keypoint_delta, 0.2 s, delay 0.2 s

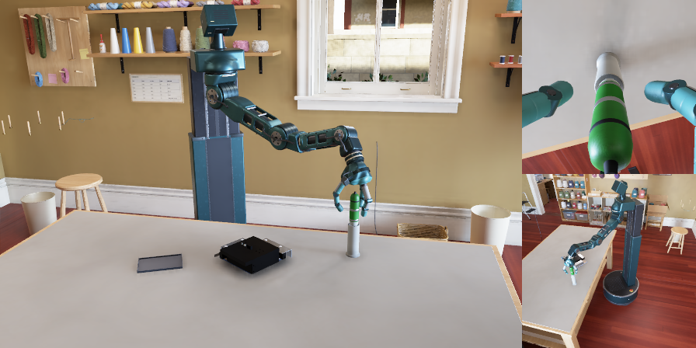R 298 615 1527, -1 100 1, -45 -1 90, 76, tips 0 -46 153, 40 23 153, -40 23 153. Base. Camera 1548, -1 30 95, 100 3 0

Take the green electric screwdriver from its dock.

R499521500503499495500501503t500500500i500500500m500500500 B500500500
